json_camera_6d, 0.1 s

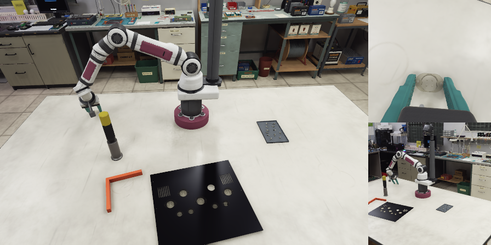R -464 -59 1162, -15 33 93, 95 -22 23, 41. Camera 675, -3 -78 -62
{"arm": {"position": [-0.464, -0.059, 1.162], "rotation": [-0.282, -0.919, 0.274, 0.947, -0.220, 0.234], "gripper": 0.041}}

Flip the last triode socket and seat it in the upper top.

{"arm": {"position": [-0.464, -0.063, 1.159], "rotation": [-0.283, -0.919, 0.274, 0.947, -0.221, 0.234], "gripper": 0.001}}
